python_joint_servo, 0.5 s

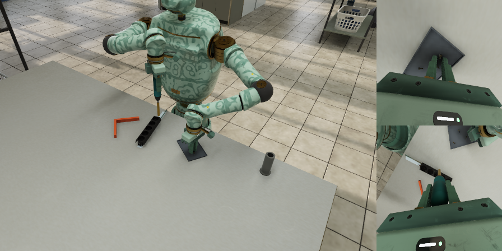R joints 103 -6 -71 84 144 -139 -2, 423 91 280, 0 0 -100, 57 82 0, 32. L joints 84 61 -97 112 99 -87 -20, 440 296 19, 0 0 -100, 99 -16 0, 13. Torso joints 259. Base. Camera 1184 724 866, -66 -41 -63, -54 84 3
right.servo_j([1.801, -0.099, -1.248, 1.473, 2.505, -2.418, -0.030])
right.gripper.move(0.032)
left.servo_j([1.461, 1.065, -1.694, 1.955, 1.726, -1.516, -0.350])
left.gripper.move(0.013)
torso.move(0.259)
base.move(0.000, 0.000, 0.000)

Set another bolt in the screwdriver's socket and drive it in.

right.servo_j([1.802, -0.099, -1.247, 1.473, 2.506, -2.419, -0.030])
right.gripper.move(0.022)
left.servo_j([1.451, 1.060, -1.695, 1.946, 1.716, -1.505, -0.354])
left.gripper.move(0.000)
